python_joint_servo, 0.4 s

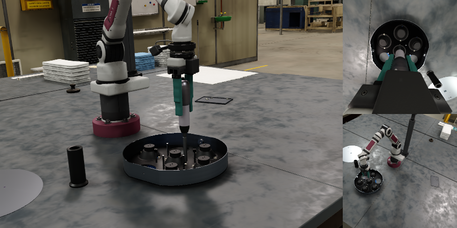R joints 8 32 89 -19 70 -39, 432 -63 167, -1 0 -100, 21 -98 0, 35. Camera 1169 -741 435, -73 63 -27, 66 75 -5
arm.servo_j([0.144, 0.553, 1.560, -0.333, 1.214, -0.684])
arm.gripper.move(0.035)

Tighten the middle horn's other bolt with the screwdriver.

arm.servo_j([0.173, 0.411, 1.665, -0.348, 1.260, -0.729])
arm.gripper.move(0.000)
